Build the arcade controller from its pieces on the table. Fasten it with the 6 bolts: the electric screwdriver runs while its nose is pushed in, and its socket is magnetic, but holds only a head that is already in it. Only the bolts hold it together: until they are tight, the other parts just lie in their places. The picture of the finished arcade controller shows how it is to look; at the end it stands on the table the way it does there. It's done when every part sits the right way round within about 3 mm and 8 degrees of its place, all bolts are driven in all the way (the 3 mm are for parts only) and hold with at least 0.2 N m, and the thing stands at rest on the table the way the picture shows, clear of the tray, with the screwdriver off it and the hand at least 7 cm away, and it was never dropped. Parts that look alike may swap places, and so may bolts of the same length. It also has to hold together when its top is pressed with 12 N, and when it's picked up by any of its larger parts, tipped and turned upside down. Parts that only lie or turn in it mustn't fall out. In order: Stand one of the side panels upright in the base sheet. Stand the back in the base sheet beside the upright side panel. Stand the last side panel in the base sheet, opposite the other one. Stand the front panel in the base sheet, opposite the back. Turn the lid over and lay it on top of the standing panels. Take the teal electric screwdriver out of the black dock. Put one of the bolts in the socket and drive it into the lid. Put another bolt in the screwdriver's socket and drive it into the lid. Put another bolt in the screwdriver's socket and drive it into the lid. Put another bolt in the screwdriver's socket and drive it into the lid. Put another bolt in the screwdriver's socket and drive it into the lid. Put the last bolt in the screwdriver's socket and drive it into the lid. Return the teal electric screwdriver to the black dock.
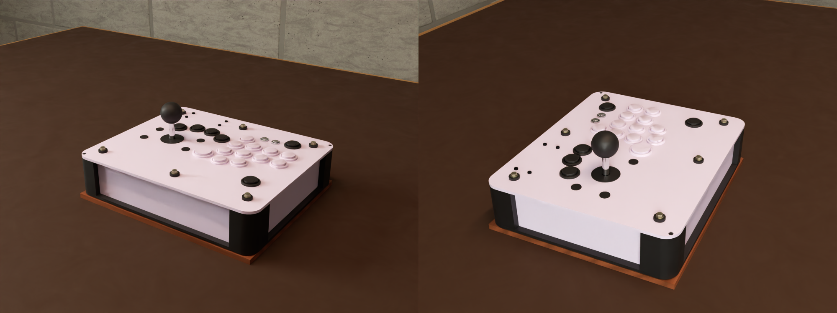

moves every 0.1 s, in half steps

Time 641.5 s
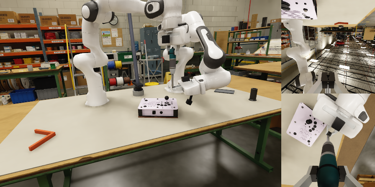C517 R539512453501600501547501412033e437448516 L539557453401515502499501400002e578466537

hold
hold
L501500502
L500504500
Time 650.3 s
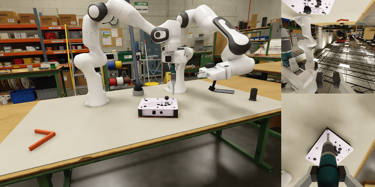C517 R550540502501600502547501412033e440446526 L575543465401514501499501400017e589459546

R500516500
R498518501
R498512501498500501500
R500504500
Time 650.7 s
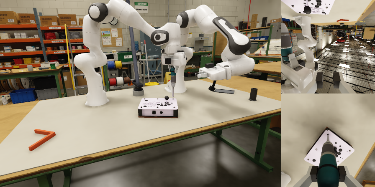C517 R550543502500600501547501412033e441447525 L575543465401514501499501400017e589459546

hold
R501498497
hold
R500500500
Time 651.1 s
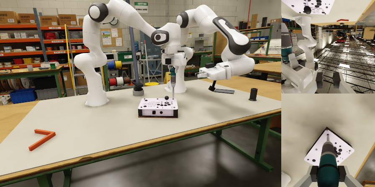C517 R550543502500600501547501412033e441447525 L575543465401514501499501400017e589459546

hold
R500500500
hold
R500500500
hold
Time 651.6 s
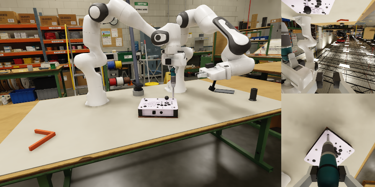C517 R550544502500600501547501412033e441447525 L575543465401514501499501400017e589459546

hold
hold
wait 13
R499502498
R499508498
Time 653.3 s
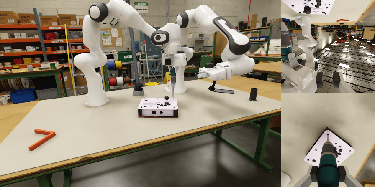C517 R550544502501600501547501412033e442447525 L575543465401514501499501400017e589459546

R500512500
R500512500
R500512500
R500514500
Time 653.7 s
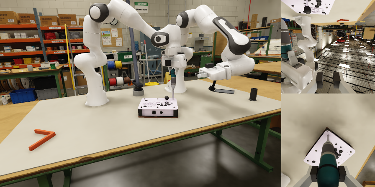C517 R550546502500600501547501412033e442448524 L575543465401514501499501400017e589459546

R500512500
R499512498
R499514498
hold
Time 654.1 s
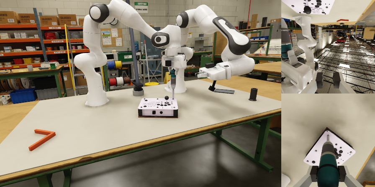C517 R550546502500600502547501412033e443448524 L575543465401514501499501400017e589459546

R498514501
R498516501
hold
hold
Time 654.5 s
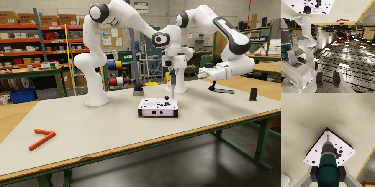C517 R550546502500600501547501412033e443448524 L575543465401514501499501400017e589459546

hold
hold
R497516499
hold
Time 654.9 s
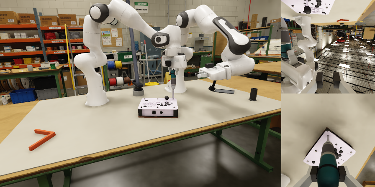C517 R550546502500600501547501412033e443448524 L575543465401514501499501400017e589459546

hold
R500516500
hold
R498516501
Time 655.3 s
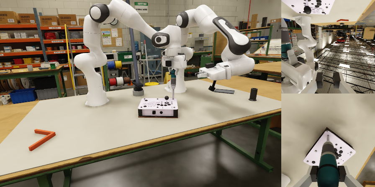C517 R550547502500600501547501412033e443448524 L575543465401514501499501400017e589459546

R497516499
hold
hold
R498518501
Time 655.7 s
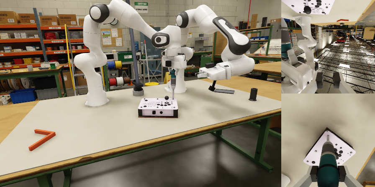C517 R550547502500600502547501412033e443448524 L575543465401514501499501400017e589459546

hold
hold
R497516499
hold
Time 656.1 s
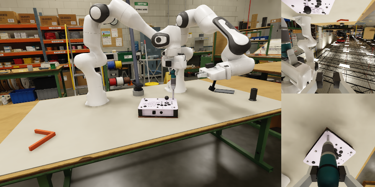C517 R550547502500600501547501412033e443448524 L575543465401514501499501400017e589459546

hold
hold
R498516501
hold
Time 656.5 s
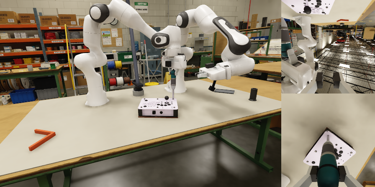C517 R550547502500600501547501412033e443448524 L575543465401514501499501400017e589459546

R500518500
hold
R497516499
hold
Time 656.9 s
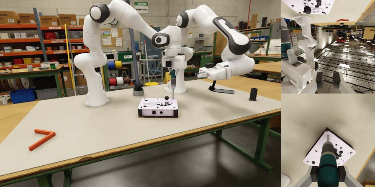C517 R550547502500600501547501412033e443448524 L575543465401514501499501400017e589459546

hold
hold
hold
hold
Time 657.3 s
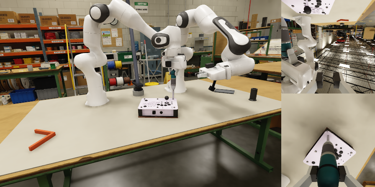C517 R550547502500600501547501412033e443448524 L575543465401514501499501400017e589459546

hold
R498516501
hold
hold
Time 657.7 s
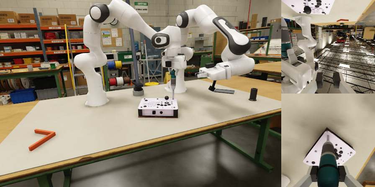C517 R550547502500600501547501412033e443448524 L575543465401514501499501400017e589459546

hold
hold
hold
hold
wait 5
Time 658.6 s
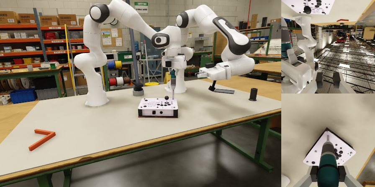C517 R550547502500600501547501412033e443448524 L575543465401514501499501400017e589459546

Re500504482
hold
hold
hold
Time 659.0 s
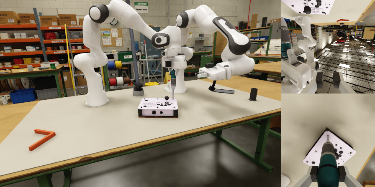C517 R550547502500600501547501412033e443449522 L575543465401514501499501400017e589459546

hold
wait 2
R497516499
hold
hold
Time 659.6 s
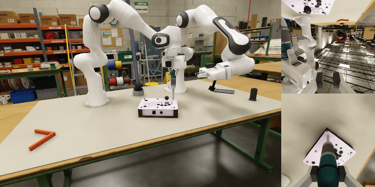C517 R550547502500600501547501412033e443449522 L575543465401514501499501400017e589459546

hold
hold
hold
hold
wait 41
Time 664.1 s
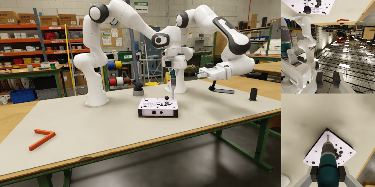C517 R550547502500600501547501412033e443449522 L575543465401514501499501400017e589459546

hold
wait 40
L500500500499500498505
R498506501 L504498503495500498500
R498496501 L509496505487500497509
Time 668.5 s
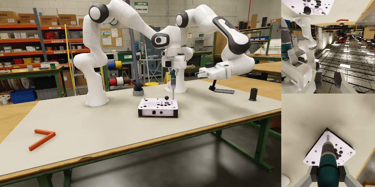C517 R550547502500600501547501412033e442448522 L575543465401515501499498400026e589458546

R504478494503498496500 L521492510476500492500
R512464483505496493500 L527488514465502488509
R531450458512488483500 L533482517456502484500
R546452435521482474500 L534484519451502482505
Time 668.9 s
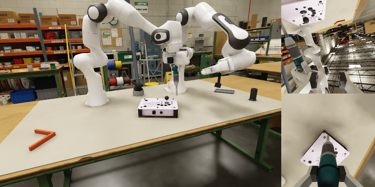C517 R554539496508599508553502415033e441448522 L581540469403524496496471405040e590454551

R553460418525480470500 L537480520448504481500
R555462417526478467500 L539482521448504481505
R552462421525478465500 L539480521450504480500
R550462422526480467500 L539482521451506477505
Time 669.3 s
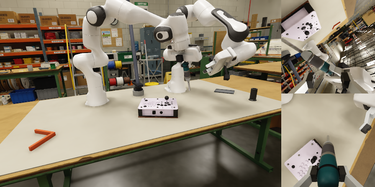C517 R565532479527592529567503426033e444453510 L589536473407534488487437423050e590448561

R545466433522484471500 L539482521451508477500
R536472447518486478500 L542482522451508477504
R527480464514490482500 L541480520452510475500
R517488476508494489500 L538480519454510474500
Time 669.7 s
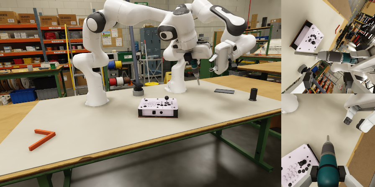C517 R572527469536583542574501433033e447461499 L598532478413544480469417453054e590444572

R508494489 L537482520454512474500
L537484520455512471500
R500498500502500499500 L531484518456514470500
L524484517456514470505
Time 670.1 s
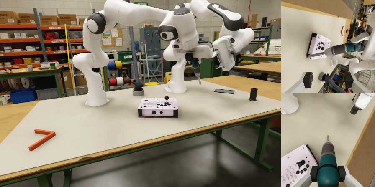C517 R573526468537582544575501434033e447463497 L605529482420553471448415487054e590441582

L512486514456514470500
R500498500 L501486511458516469500
L486490507460518469500
L474492502461518466497
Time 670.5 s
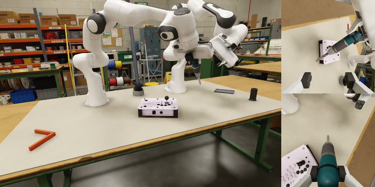C517 R573526468537582544575502434033e447463497 L605527484429560463431430520059e588439593

L463494498463518465500
L456496497464518464500
L454496496466520463500e495502549
L454494496468522462500
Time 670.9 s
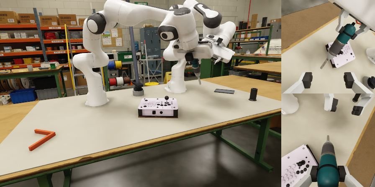C517 R573526468537582544575502434033e447463497 L596526483440566455421460547056e586439603

L456494497470522461500
L459494498471520463500
L465494497476516469500
L471496496481514476500
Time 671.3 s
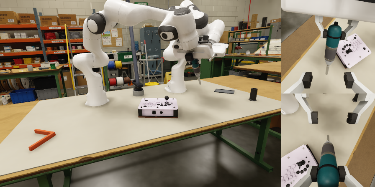C517 R573526468537582544575502434033e447463497 L588524482451571449423491563056e585440610

L479500499488510484500
L487500500493506490500
hold
hold
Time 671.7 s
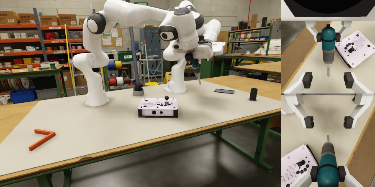C517 R573526468537582544575502434033e447463497 L586524482453571448425499566056e584440611

hold
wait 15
L497502499500500500503
L496508496
L490518489500500500495
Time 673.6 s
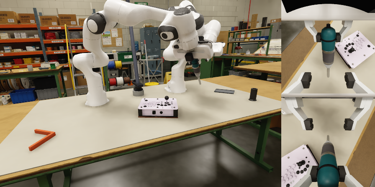C517 R573526468537582544575502434033e447463497 L585526481453571448425499566059e584440610

L481534480498500501500
L475544472498500501491
L478542473
L482532478
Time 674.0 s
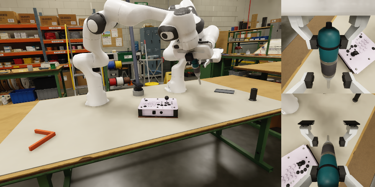C517 R573526468537582544575502434033e447463497 L580534476453571447425499566050e584439600

L482526482
L483522484
L488516488
L492512493
